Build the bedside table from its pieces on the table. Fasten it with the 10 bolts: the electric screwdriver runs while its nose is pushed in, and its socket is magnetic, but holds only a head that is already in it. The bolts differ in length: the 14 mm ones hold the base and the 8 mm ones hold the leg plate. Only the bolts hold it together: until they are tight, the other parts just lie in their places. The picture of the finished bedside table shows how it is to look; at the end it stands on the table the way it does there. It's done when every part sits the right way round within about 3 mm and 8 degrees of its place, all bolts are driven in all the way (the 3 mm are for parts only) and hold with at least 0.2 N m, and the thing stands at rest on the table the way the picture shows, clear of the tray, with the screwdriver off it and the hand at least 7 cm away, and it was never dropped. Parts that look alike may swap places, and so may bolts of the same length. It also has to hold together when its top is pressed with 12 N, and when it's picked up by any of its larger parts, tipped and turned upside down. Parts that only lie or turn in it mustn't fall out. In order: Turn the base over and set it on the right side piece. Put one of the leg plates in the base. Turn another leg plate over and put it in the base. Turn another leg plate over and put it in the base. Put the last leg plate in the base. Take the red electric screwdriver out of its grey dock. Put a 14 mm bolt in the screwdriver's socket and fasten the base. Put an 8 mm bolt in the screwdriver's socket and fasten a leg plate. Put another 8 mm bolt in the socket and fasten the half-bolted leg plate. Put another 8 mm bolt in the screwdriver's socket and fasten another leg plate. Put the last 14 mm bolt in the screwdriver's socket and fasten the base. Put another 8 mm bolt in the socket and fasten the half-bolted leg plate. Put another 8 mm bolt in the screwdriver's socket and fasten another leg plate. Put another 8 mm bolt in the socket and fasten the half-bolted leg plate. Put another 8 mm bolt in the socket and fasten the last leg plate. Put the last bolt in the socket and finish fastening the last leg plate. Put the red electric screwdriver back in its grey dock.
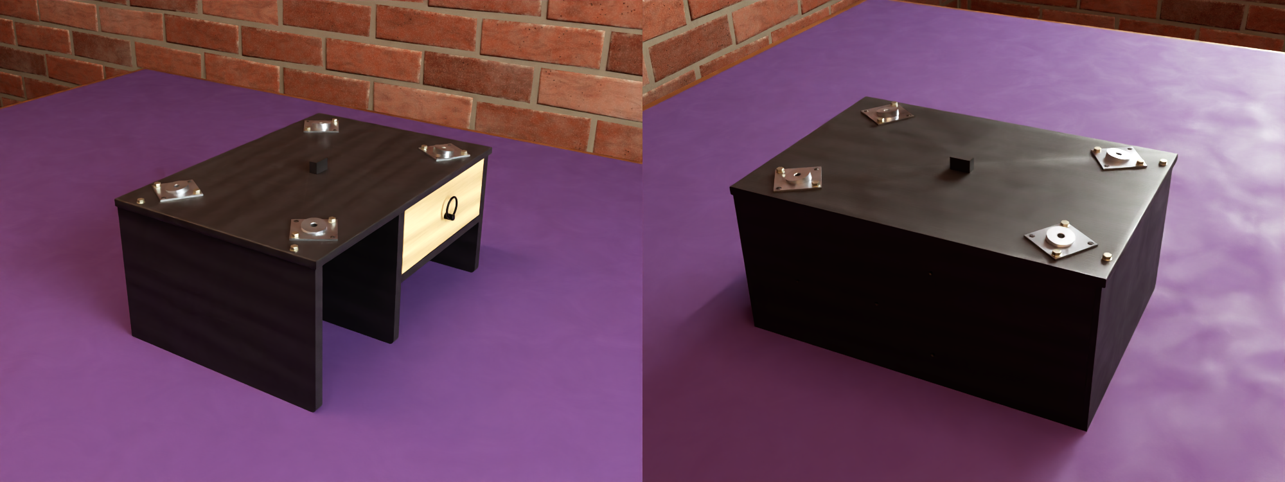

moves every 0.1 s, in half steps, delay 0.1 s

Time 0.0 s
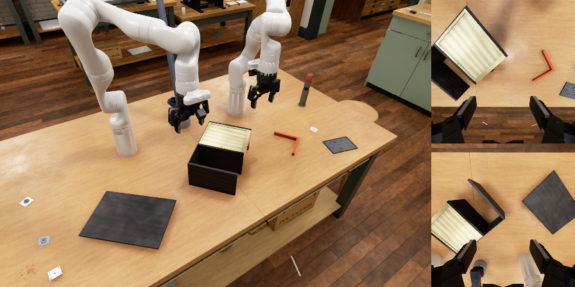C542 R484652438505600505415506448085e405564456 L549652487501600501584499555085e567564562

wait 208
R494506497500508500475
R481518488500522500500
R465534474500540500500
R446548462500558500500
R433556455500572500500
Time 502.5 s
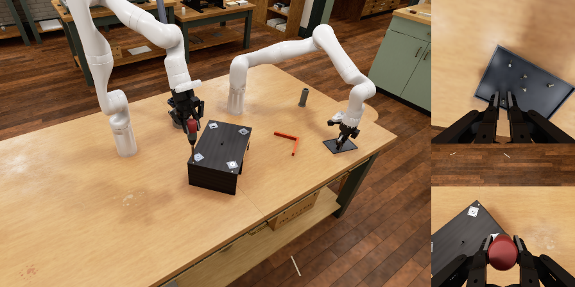C542 R486654440527592472416508446036e396557494 L659725505501600501571499571006e628615566

R500504500
R498502501 L499496503
R498504501 L499490503
L499486503
R500506500 L498488501
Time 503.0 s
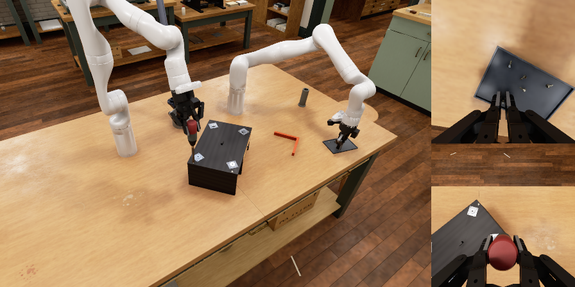C542 R486655440528592472417508446036e396557494 L659724505501600501571499571006e628614566

L498492504
R500508500 L497494506
L495500507
R498508501 L493504508
L493504508
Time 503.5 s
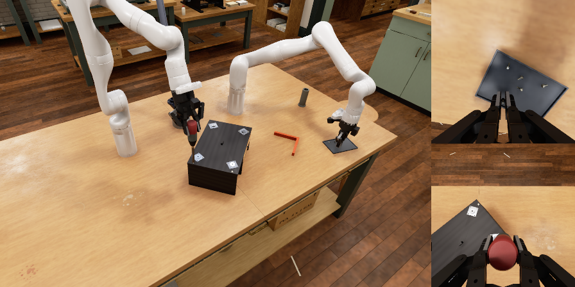C542 R486655440527592472417508445036e396557493 L658723507501600501571499571006e627612568

R498508501 L494502510
L494504510
R499510498 L497506506
L499508503
L498512501
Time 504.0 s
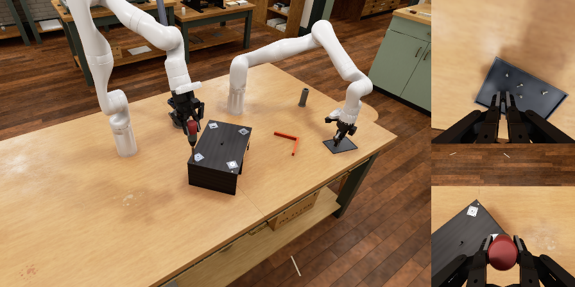C542 R486656440527592472417508445036e396557493 L657724509501600501571499571006e627611569

hold
R498508501 L500504500500500500514
L500500500501500502505
hold
L500500500500500500500
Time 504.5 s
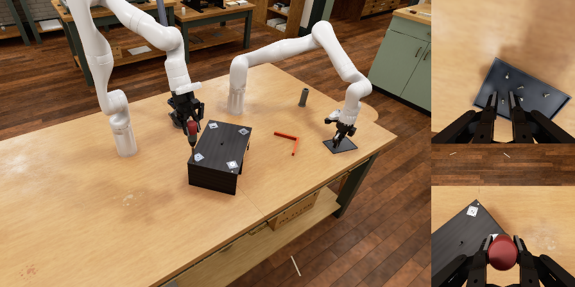C542 R486656440527592472417508445036e396557493 L657725509500600501571499571010e627612569

hold
hold
R500508500
L500498500
L500492500
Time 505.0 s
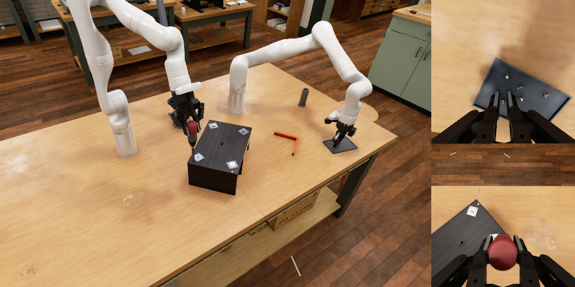C542 R486656440527592472417508446036e396557493 L657725509501600501571499571011e627612569

R498508501 L502488499
L502486499
L500490500
L501488497
L504490495
